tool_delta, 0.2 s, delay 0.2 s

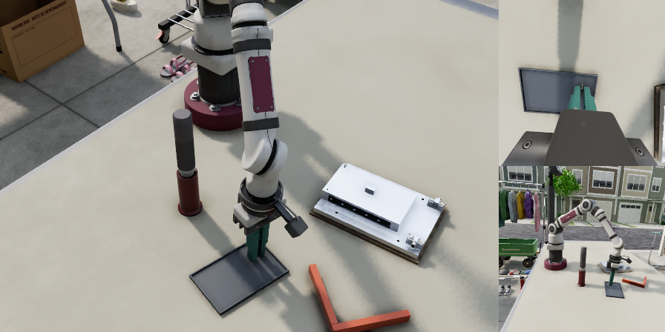R 20 806 623, -3 100 4, 80 0 60, 6. Camera 821, 1 69 72, 100 -1 0

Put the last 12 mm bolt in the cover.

R500500484500500500494
